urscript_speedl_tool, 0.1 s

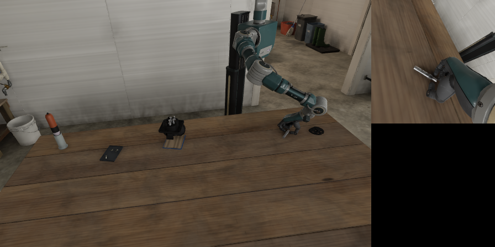R 506 766 997, 0 100 0, -77 0 64, 11, tips 17 28 106, 17 66 107, 6 43 74, -10 41 66, -21 39 59. Base. Camera 761, -3 56 83, 100 6 0

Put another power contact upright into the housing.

speedl(in_tool([0.000, 0.001, 0.005, 0.00, 0.00, 0.00]), a=5)
rq_move(228)
set_thumb([0.000, 0.026, 0.000])
set_index([0.002, -0.020, 0.002])
set_middle([0.000, 0.000, 0.000])
set_ring([0.000, 0.000, 0.000])
set_little([0.000, 0.000, 0.000])
set_base([0.000, 0.000, 0.00])
